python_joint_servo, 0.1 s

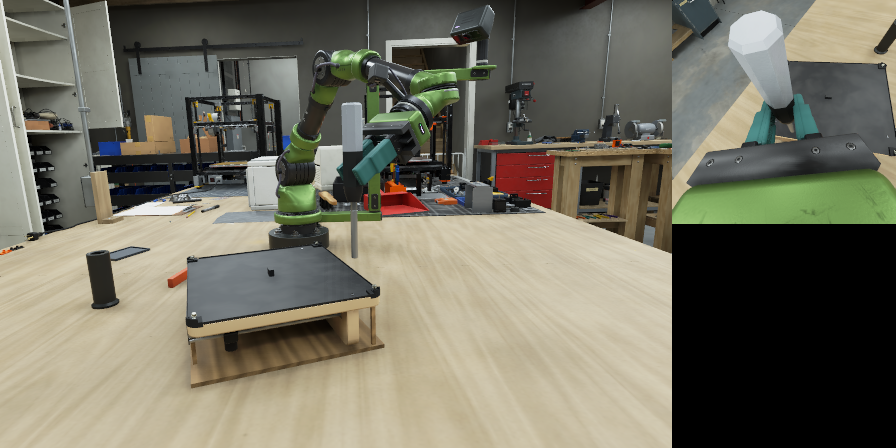R joints -35 37 3 73 -88 94 -103, 521 156 249, 51 -66 -55, -79 -61 1, 28. Camera 1141 149 301, -98 -4 -20, -3 100 -3
arm.servo_j([-0.603, 0.640, 0.044, 1.275, -1.538, 1.649, -1.789])
arm.gripper.move(0.028)

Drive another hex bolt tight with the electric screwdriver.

arm.servo_j([-0.568, 0.711, 0.067, 1.167, -1.524, 1.543, -1.836])
arm.gripper.move(0.000)
